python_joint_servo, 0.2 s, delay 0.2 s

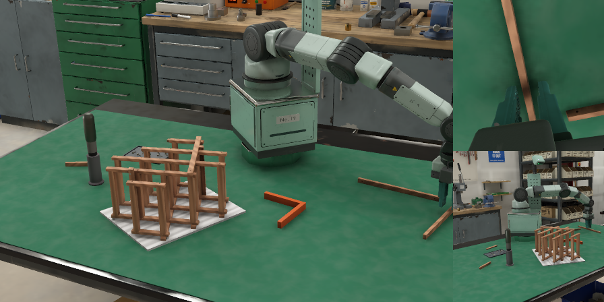R joints -103 83 39 47 -46 61 102, -296 551 34, 0 1 -100, 55 -83 -1, 24. Camera 739 1894 896, -27 -88 -40, -95 31 -3
arm.servo_j([-1.796, 1.455, 0.678, 0.828, -0.799, 1.057, 1.775])
arm.gripper.move(0.024)

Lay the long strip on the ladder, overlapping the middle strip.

arm.servo_j([-1.780, 1.443, 0.663, 0.897, -0.807, 1.010, 1.804])
